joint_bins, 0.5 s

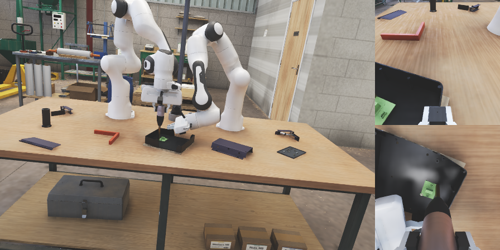R joints 41 4 -4 140 0 36 37, 449 -66 177, 1 0 -100, 0 -100 0, 37. L joints 86 36 -42 148 136 84 20, 344 -22 58, 0 -94 -34, -100 0 0, 0. Camera 1781 46 527, -95 2 -30, -1 99 10

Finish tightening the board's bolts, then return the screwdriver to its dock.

128 128 128 128 128 127 128 86 128 128 128 128 128 128 128 0
